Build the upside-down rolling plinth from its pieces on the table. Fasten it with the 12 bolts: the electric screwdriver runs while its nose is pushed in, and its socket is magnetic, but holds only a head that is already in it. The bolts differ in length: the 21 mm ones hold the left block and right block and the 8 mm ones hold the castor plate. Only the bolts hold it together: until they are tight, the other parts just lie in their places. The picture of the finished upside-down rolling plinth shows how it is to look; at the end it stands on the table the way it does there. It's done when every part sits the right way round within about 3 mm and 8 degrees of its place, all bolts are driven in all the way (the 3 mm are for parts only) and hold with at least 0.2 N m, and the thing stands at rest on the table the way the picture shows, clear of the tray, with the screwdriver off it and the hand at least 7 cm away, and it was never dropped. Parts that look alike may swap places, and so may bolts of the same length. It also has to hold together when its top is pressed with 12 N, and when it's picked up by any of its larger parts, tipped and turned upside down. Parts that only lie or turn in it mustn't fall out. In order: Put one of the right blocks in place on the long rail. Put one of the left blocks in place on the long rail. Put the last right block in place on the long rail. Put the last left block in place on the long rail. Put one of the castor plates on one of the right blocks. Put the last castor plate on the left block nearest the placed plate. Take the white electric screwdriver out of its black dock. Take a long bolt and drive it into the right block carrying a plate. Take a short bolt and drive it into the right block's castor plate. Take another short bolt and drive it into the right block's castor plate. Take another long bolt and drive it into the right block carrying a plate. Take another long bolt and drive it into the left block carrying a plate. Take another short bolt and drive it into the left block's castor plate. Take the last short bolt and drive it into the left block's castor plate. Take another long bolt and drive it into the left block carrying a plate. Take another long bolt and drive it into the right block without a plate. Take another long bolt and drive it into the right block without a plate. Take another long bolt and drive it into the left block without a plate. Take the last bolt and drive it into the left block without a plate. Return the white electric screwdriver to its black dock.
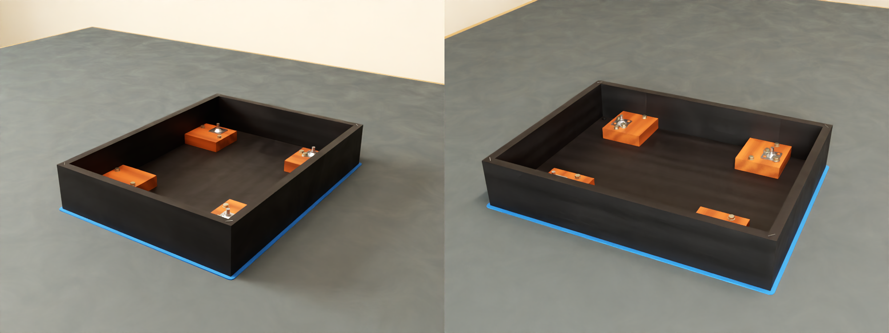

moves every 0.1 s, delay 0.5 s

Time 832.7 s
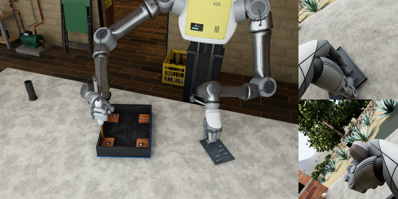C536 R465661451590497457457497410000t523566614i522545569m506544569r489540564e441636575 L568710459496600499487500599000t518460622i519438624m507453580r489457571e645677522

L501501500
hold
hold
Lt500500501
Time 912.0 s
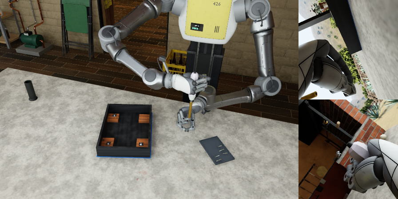C536 R560630467595496530530497405000t523566614i522544569m506544569r490540564e453621543 L544695459494526404600504495000t519455622i520443623m507452570r489455563e654677527

hold
hold
hold
hold
hold
hold
hold
Ri501507494
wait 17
Ri500506493
hold
hold
hold
hold
hold
hold
hold
hold
hold
Lt502496499
Ri501506494 Lt502496499
Lt502496498
Lt502496498
Lt502496498
Rr500507494 Lt502496498
Lt502496498
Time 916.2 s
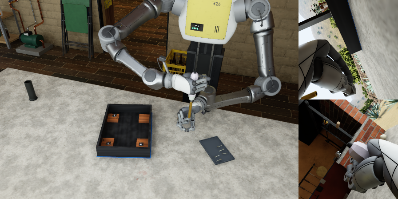C536 R560630467595496530530497405000t523566614i522544569m506544569r489540564e453621543 L544695459494526404600504495000t519454622i520443623m507452570r489455563e654677527

Lt502496498
Lt502496498
Rm501505496 Lt502496498
Lt502496498
Lt502496499
Lt502496499
Lt502496498
Rm500504496r499507493 Lt502496498
Lt502496498
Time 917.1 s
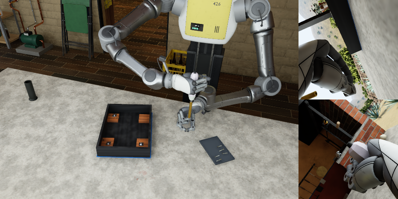C536 R560630467595496530530497405000t523566614i522545569m506544569r490540564e453621543 L544695459494526404600504495000t519455622i520443623m507452570r489455563e654677527

Rm499504496 Lt502496498
Lt502496498
Lt502496498
Lt502496498
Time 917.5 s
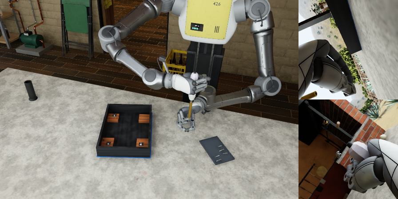C536 R560630467595496530530497405000t523566614i522545569m507544569r490540564e453621543 L544695459494526404600504495000t519454622i520443623m507452570r489455563e654677527

Lt502496498
Lt502496498
Lt502496498
Lt502496498
Lt502496499
Lt502496499
Lt502496498
Lt502496498
Lt502496498
Rm501504496 Lt502496498
Lt502496498
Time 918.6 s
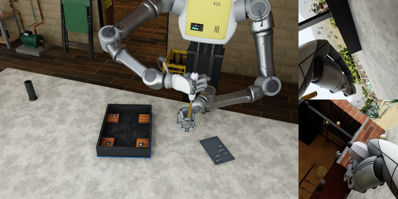C536 R560630467595496530530497405000t523566614i522544569m506544569r489540564e453621543 L544695459494526404600504495000t519455622i520443623m507452570r489455563e654677527

Lt502496498
Lt502496498
Rm500504496 Lt502496498
Lt502496498
Lt502496498
Lt502496498
Lt502496499
Lt502496499
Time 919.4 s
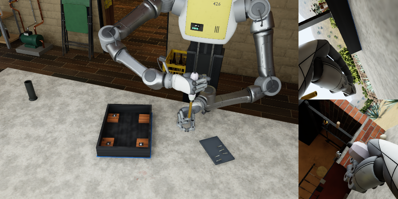C536 R560630467595496530530497405000t523566614i522544569m506544569r489540564e453621543 L544695459494526404600504495000t519455622i520443623m507452570r489455563e654677527

Lt502496498
Lt502496498
Rm499504496 Lt502496498
Lt502496498
Lt502496498
Rr499507493 Lt502496498
Lt502496498
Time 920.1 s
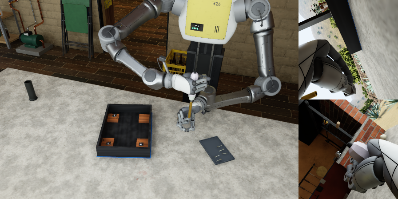C536 R560630467595496530530497405000t523566614i522544569m506544569r489540564e453621543 L544695459494526404600504495000t519454622i520443623m507452570r489455563e654677527

Lt502496498
Lt502496498
Rm501504496 Lt502496498
Lt502496498
Lt502496499
Lt502496499
Lt502496498
Lt502496498
Rm500504496 Lt502496498
Lt502496498
Lt502496498
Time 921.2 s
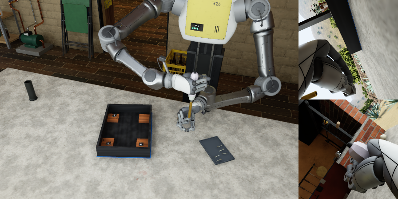C536 R560630467595496530530497405000t523566614i522544569m506544569r489540564e453621543 L544695459494526404600504495000t519454622i520443623m507452570r489455563e654677527

Lt502496498
Lt502496498
Lt502496498
Lt502496498
Lt502496498
Lt502496499
Lt502496499
Lt502496498
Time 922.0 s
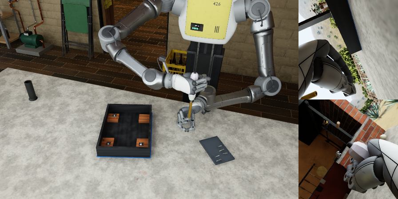C536 R560630467595496530530497405000t523566614i522544569m506544569r489540564e453621543 L544695459494526404600504495000t519455622i520443623m507452570r489455563e654677527

Rm499504496 Lt502496498
Rr500507494 Lt502496498
Lt502496498
Lt502496498
Lt502496498
Rm500504496 Lt502496498
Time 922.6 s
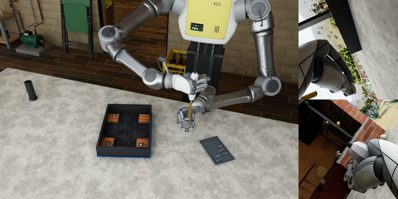C536 R560630467595496530530497405000t523566614i522544569m506544569r489540564e453621543 L544695459494526404600504495000t519454622i520443623m507452570r489455563e654677527

Lt502496498
Rm501504496 Lt502496498
Lt502496498
Lt502496498
Lt502496499
Rr499507493 Lt502496499
Lt502496498
Lt502496498
Lt502496498
Lt502496498
Lt502496498
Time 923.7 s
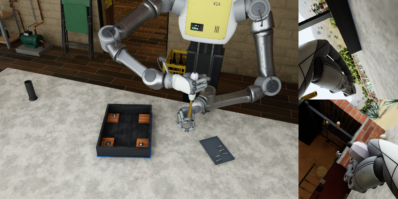C536 R560630467595496530530497405000t523566614i522544569m506544569r490540564e453621543 L544695459494526404600504495000t519454622i520443623m507452570r489455563e654677527

L501498501500499500500t502496498
L501492501500496500500t502496498
L500484501501492500500t502496498
L500476501502488499500t502496498
Rm499504497 L500471501503486499500t502496498
L500474502503487499500t502496499
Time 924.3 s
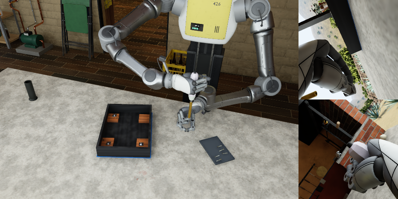C536 R560630467595496530530497405000t523566614i522544569m506544569r489540564e453621543 L544695459494526404600504495000t519455622i520443623m507452570r489455563e654677527

L500480502502489499500t502496499
R501498501 L500489502501493500500t502496498
Lt502496498
Lt502496498
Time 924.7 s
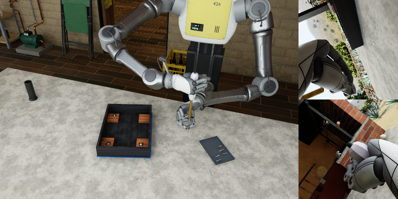C536 R560630467595496530530497405000t523566614i522544569m506544569r489540564e453621543 L544688459507528404600503508000t519455622i520443623m507452570r489455563e648679528

Rm501504496 Lt502496498
Lt502496498
Lt502496498
Lt502496498
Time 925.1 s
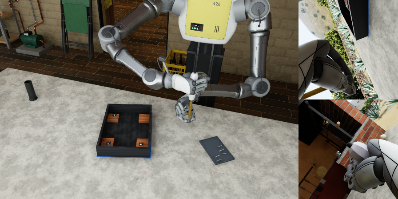C536 R560630467595496530530497405000t523566614i522544569m505544569r489540564e453621543 L545682460519531407598502521000t519454622i520443623m507452570r489455563e641680529

Lt502496498
Lt502496498
Lt502496499
Lt502496499
Lt502496498
Lt502496498
Lt502497498
Lt502496498
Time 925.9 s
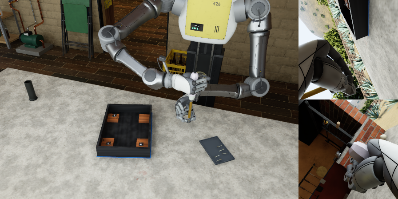C536 R560630467595496530530497405000t523566614i522544569m506544569r489540564e453621543 L545682460519530407598502521000t519455622i520443623m507452570r489455563e641680529

Rm499504496 Lt502496498
Lt502496499
Lt502496499
Rm500504496 Lt502496498
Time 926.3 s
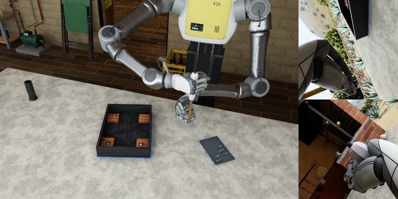C536 R560630467595496530530497405000t523566614i522544569m506544569r489540564e453621543 L545682460519530407598502521000t519454622i520443623m507452570r489455563e641680529

Lt502496498
Lt502496498
Lt502496498
Lt502496498
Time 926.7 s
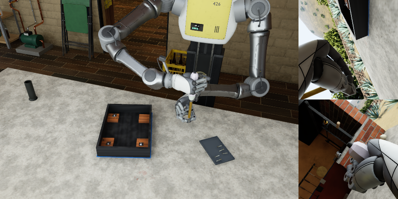C536 R560630467595496530530497405000t523566614i522544569m505544569r489540564e453621543 L545682460519530407598502521000t519454622i520443623m507452570r489455563e641680529

Lt502496498
Rm501504496 Lt502496498
Lt502496498
Lt502496498
Lt502496499
Lt502496499
Lt502496498
Lt502496498
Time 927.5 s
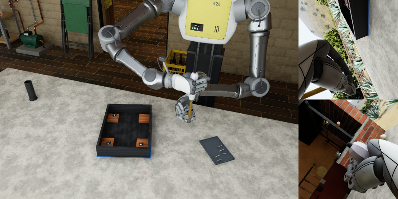C536 R560630467595496530530497405000t523566614i522544569m506544569r489540564e453621543 L545682460519530407598502521000t519455622i520443623m507452570r489455563e641680529

Rm500504496 Lt502497498
Lt502496498
Lt502496498
Lt502496499
Lt502496499
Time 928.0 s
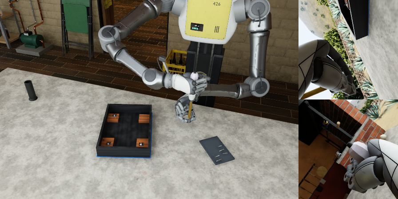C536 R560630467595496530530497405000t523566614i522544569m506544569r489540564e453621543 L545682460519530407598502521000t519454622i520443623m507452570r489455563e641680529

Lt502496498
Rm499504496 Lt502496498
Lt502496498
Lt502496498
